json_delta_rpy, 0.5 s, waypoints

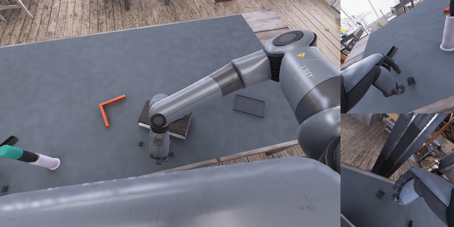R 263 0 56, 0 0 -100, -97 24 0, 10, tips 17 33 124, 25 60 125, 6 60 124, -13 40 66. L 218 670 46, 0 -18 -98, -99 -17 3, 21, tips 17 -20 124, 26 -72 125, 6 -44 75, -13 -40 67. Base. Camera 113 -8 695, 45 -6 -89, -12 -99 0

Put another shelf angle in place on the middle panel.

{"right": {"position": {"x": -3.7, "y": -31.8, "z": -19.6}, "rotation": {"roll": 0.4, "pitch": -0.1, "yaw": -1.5}, "grip": 0.11, "thumb": {"thumb_x": 0.0, "thumb_y": 0.3, "thumb_z": -0.2}, "index": {"index_x": 0.5, "index_y": 0.1, "index_z": 0.1}, "middle": {"middle_x": 0.0, "middle_y": 0.2, "middle_z": 0.1}, "ring": {"ring_x": -0.1, "ring_y": 0.0, "ring_z": 0.1}}, "left": {"position": {"x": 0.0, "y": -0.1, "z": 0.1}, "thumb": {"thumb_x": 0.0, "thumb_y": -0.1, "thumb_z": 0.4}, "index": {"index_x": -0.4, "index_y": 0.7, "index_z": 0.1}, "middle": {"middle_x": 0.0, "middle_y": 0.0, "middle_z": 0.1}, "ring": {"ring_x": 0.0, "ring_y": 0.0, "ring_z": 0.1}}}
